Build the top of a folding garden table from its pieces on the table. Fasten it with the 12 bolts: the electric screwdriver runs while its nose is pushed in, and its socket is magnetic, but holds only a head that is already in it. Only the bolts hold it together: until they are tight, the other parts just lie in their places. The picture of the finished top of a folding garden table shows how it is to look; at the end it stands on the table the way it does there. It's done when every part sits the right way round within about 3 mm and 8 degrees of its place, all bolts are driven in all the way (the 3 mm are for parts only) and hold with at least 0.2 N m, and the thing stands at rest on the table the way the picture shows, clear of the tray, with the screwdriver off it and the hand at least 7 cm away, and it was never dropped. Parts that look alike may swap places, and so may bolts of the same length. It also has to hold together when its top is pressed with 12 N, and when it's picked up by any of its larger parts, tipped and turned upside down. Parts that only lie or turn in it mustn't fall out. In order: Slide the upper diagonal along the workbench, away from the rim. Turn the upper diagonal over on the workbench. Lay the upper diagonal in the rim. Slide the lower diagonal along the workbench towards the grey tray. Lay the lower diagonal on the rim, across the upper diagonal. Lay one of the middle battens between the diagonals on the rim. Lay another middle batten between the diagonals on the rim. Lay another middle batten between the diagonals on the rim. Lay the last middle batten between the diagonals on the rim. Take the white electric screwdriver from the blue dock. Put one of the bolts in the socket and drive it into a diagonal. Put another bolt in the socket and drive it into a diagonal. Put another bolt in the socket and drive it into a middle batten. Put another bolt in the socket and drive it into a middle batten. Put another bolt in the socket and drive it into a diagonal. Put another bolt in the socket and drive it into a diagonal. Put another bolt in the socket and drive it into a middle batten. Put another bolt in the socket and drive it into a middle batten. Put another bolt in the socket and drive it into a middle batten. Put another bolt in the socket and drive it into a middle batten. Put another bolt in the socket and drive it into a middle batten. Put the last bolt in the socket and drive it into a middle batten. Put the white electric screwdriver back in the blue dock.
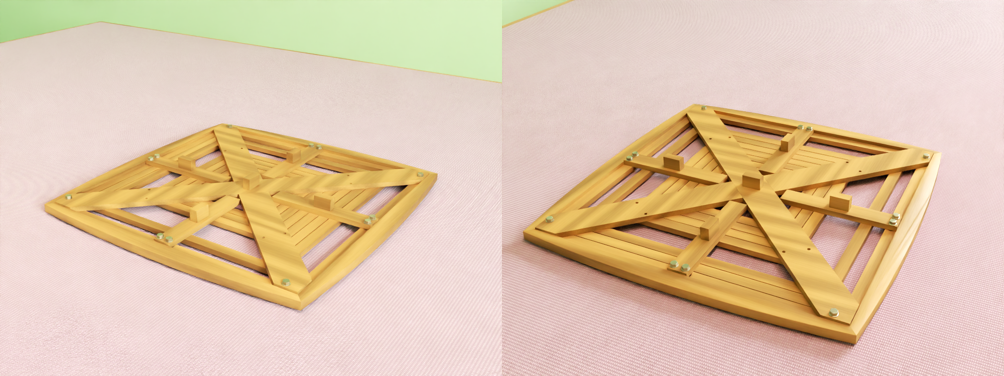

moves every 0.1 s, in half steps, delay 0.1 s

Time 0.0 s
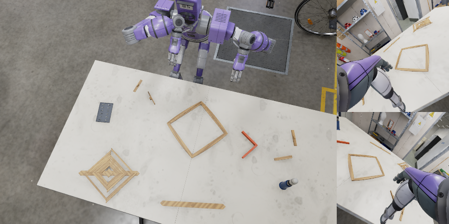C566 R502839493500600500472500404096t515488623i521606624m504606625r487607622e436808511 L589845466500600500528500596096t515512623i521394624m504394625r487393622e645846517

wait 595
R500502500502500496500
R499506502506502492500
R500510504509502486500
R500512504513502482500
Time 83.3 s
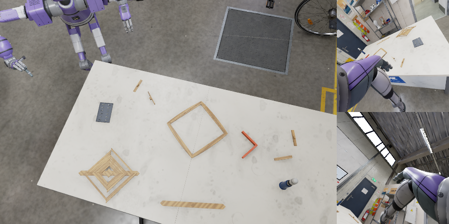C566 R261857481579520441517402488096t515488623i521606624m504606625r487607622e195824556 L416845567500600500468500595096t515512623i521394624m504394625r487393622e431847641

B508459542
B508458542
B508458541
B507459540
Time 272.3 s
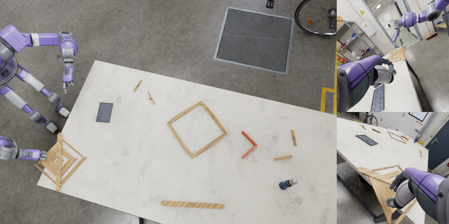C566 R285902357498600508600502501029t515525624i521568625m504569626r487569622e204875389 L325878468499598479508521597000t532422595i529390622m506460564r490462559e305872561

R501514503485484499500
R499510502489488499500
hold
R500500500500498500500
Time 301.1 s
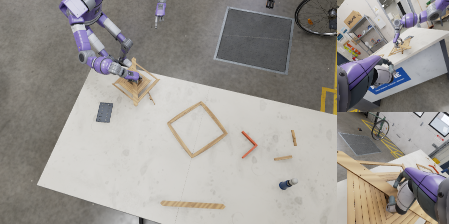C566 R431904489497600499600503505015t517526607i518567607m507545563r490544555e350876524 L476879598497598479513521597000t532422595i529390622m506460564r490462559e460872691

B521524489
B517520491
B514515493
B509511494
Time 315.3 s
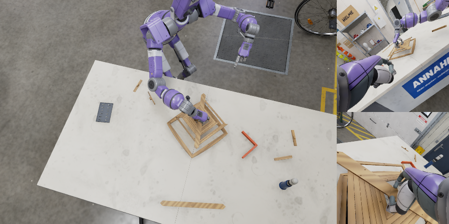C566 R539904413497600500597502478015t517526607i517567608m507545563r490544555e468877466 L608879508493598480535521591000t532422595i529390622m506460564r490462559e614872603

R495498491498536499500
R495498491497538501500
R497500492499540502500
R497500492500538500500
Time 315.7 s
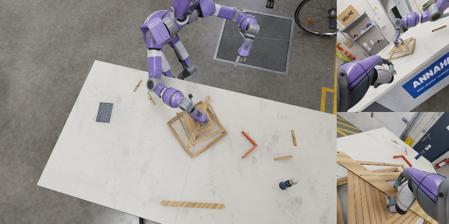C566 R538903411497600500588502453015t517526607i517567608m507545563r490544555e467879468 L608879508493598480535521591000t532422595i529390622m506460564r490462559e614872603

R497500492500538500500
R495498491498540499500
R497498492497538501500
R495498491499538502500
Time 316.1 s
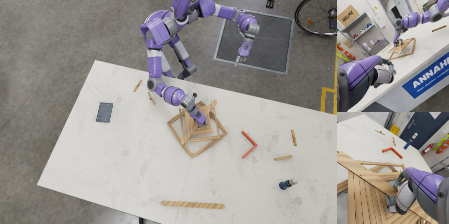C566 R537903409498600500572502430015t517526607i517567608m507545563r490544555e467881469 L608879508493598480535521591000t532422595i529390622m506460564r490462559e614872603

R497498492499540502500
R497498492500540500500
R498498490500538500500
R496498489499538502500
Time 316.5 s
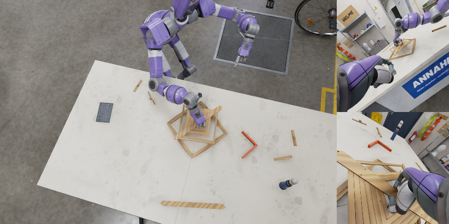C566 R537903407497600501549502413015t517526607i517567608m507545563r490544555e471882470 L608879508493598480535521591000t532422595i529390622m506460564r490462559e614872603

R495498491499538502500
R495496491499538502500
R497496492499540502500
R497498492499538502500
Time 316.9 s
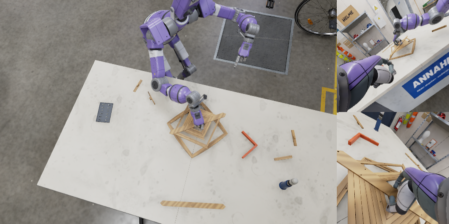C566 R536903405497600502523503403015t517526607i517567608m507545563r490544555e476882470 L608879508493598480535521591000t532422595i529390622m506460564r490462559e614872603

R496500494499538502500
R495498491499538502500
R497502492500538500500
R497514492500534500500
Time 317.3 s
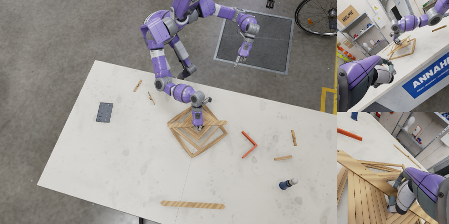C566 R535903404497600503495502400015t517526607i517567608m507545563r490544555e482881470 L608879508493598480535521591000t532422595i529390622m506460564r490462559e614872603

R498530495499528502500
R499544497499518502500
R500546500
R498530499500500500500
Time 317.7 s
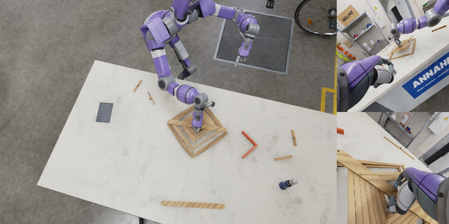C566 R535910403497600503478502402015t517526607i517567608m507545563r490544555e485882472 L608879508493598480535521591000t532422595i529390622m506460564r490462559e614872603

hold
R500500500
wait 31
R500500500
R500504500
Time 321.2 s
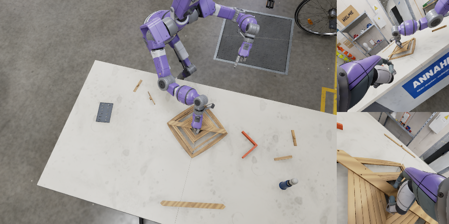C566 R534912403497600503478502402015t517526607i517567608m507545563r490544555e485883472 L608879508493598480535521591000t532422595i529390622m506460564r490462559e614872603

R502508501501500503500
R502510501
R504510500500500504500
R502510501
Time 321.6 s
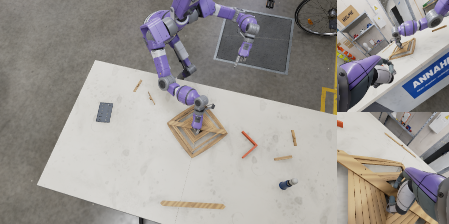C566 R535915403495600504478502402015t517526607i517567608m507545563r490544555e486883473 L608879508493598480535521591000t532422595i529390622m506460564r490462559e614872603

R502508501
hold
hold
hold
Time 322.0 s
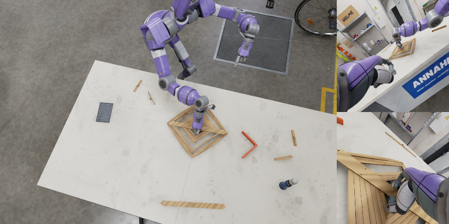C566 R535916403494600503478502402015t517526607i517567608m507545563r490544555e486883473 L608879508493598480535521591000t532422595i529390622m506460564r490462559e614872603

hold
hold
hold
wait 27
R502498501501498503500
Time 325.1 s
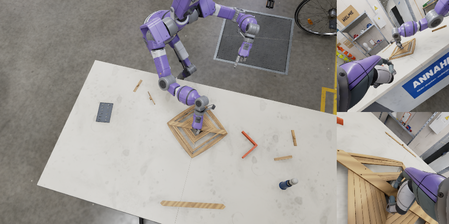C566 R535916403494600503478502402015t517526607i517567608m507545563r490544555e486883473 L608879508493598480535521591000t532422595i529390622m506460564r490462559e614872603

R502496501500496504500
hold
hold
hold
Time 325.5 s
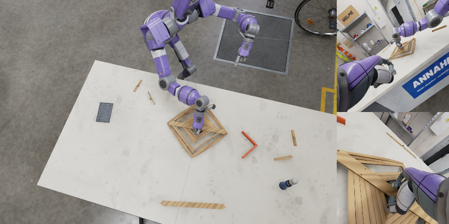C566 R535915403492600503480502402015t517526607i517567608m507545563r490544555e486883473 L608879508493598480535521591000t532422595i529390622m506460564r490462559e614872603

hold
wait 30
R498500499502502501500
R498500499503502499500
hold
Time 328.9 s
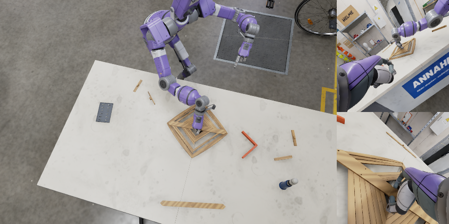C566 R535915403493600504479503402015t517526607i517567608m507545563r490544555e487882472 L608879508493598480535521591000t532422595i529390622m506460564r490462559e614872603

hold
hold
hold
hold
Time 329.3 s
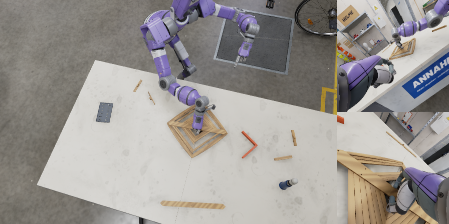C566 R535915403493600505479503402015t517526607i517567608m507545563r490544555e486882473 L608879508493598480535521591000t532422595i529390622m506460564r490462559e614872603

hold
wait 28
R503500499
R503502499
R503504499
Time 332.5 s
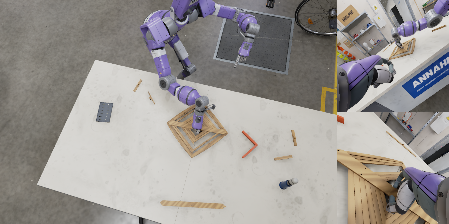C566 R535916403493600505479503402015t517526607i517567608m507545563r490544555e487882473 L608879508493598480535521591000t532422595i529390622m506460564r490462559e614872603

R502506501
R500506500
R500506500
R498506499
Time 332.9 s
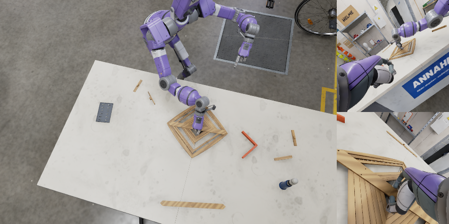C566 R535917402493600505479503402015t517526607i517567608m507545563r490544555e487883473 L608879508493598480535521591000t532422595i529390622m506460564r490462559e614872603

R500504500
R500502500
hold
R500500500
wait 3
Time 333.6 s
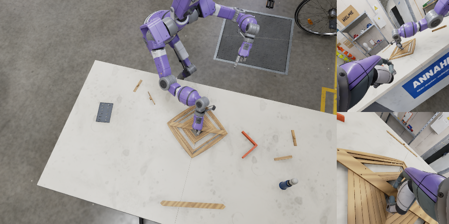C566 R535918402493600504479503402016t517526607i517567607m507545563r490544555e487883473 L608879508493598480535521591000t532422595i529390622m506460564r490462559e614872603

R500500500t501505498i501496499
Rt500501500i500499500
Rt500499500i500501500
Rt500498500i500502500
Rt500497500i500503500
Rt499496500i499504500m500499504r500498504
Rm500499505
Rr500498504
Ri500501500m500500502
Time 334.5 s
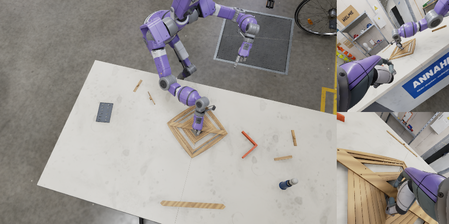C566 R535918402493600505479503402021t516522607i517572607m507544567r490542559e487883473 L608879508493598480535521591000t532422595i529390622m506460564r490462559e614872603

Rr500500501
R500494500
R500482500m500500502r500500502
R498470499m500500504r500499504
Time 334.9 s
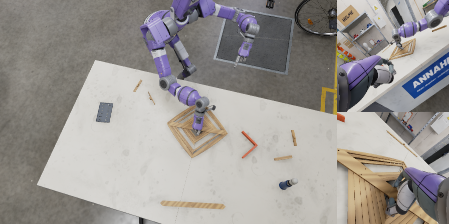C566 R535916402493600505479503402022t516521607i517572607m506544568r490541561e487882473 L608879508493598480535521591000t532422595i529390622m506460564r490462559e614872603

R500462500t500500499m500500505r500499504
R500468500r500499503
R500484500m500500503r500500502
hold
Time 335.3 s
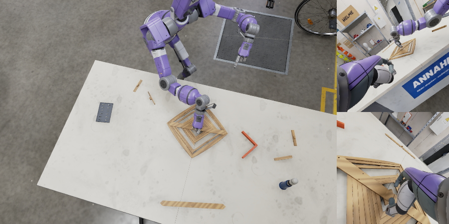C566 R535910402493600504479503402022t516521606i517572607m506544573r490540565e487881471 L608879508493598480535521591000t532422595i529390622m506460564r490462559e614872603

Rr500500501
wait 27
Rt500495501i499505500
Rt499489507i498511507
Rt499486513i499515515
Rt499487516i500510516
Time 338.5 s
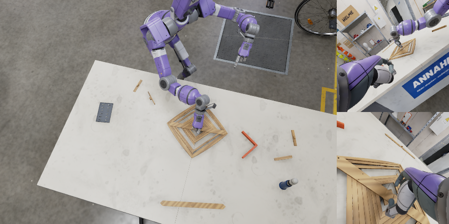C566 R535910402493600505479503402033t516514610i515580612m506544574r490540566e487881471 L608879508493598480535521591000t532422595i529390622m506460564r490462559e614872603

Rt501492511
Rt502496505i500502503
Rt501499502
hold
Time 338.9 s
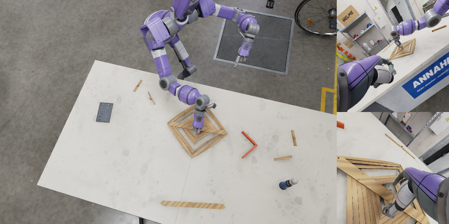C566 R535910402493600505479503402047t516504624i516588625m506544574r490540566e487881471 L608879508493598480535521591000t532422595i529390622m506460564r490462559e614872603

R496496505502500496500
R484492515509502491500t499500499e475506497
R475490519512502488500
R474492521513500486500
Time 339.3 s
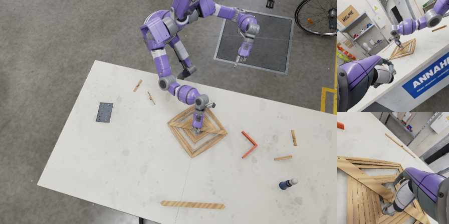C566 R533909405497600508479507403048t516504625i515590625m506544574r490540566e483882471 L608879508493598480535521591000t532422595i529390622m506460564r490462559e614872603

R483498516510500489500
R493512510506500496500t499500500
R498518504
R502522501
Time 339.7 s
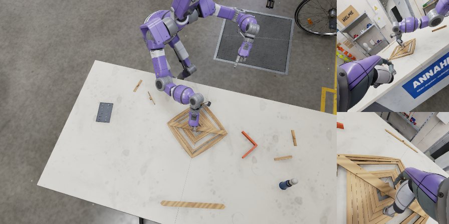C566 R531910408503599514479514403048t515504624i515590625m506544574r490540566e481884472 L608879509493598480535521591000t532422595i529390622m506460564r490462559e614872603

R502518501
R500514504
R499506506
R499502506
